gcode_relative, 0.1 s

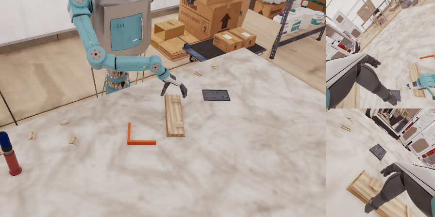R 534 44 57, -1 0 -100, 56 83 0, 96, tips 15 -11 124, 21 104 125, 4 104 125. L 500 68 562, 0 0 -100, -100 0 0, 96, tips 15 12 123, 21 -106 124, 4 -106 125. Base. Camera 1546 -823 1060, -60 48 -64, 58 81 6

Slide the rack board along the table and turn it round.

T1 G91 G1 X0.7 Y0.6 Z-8.2
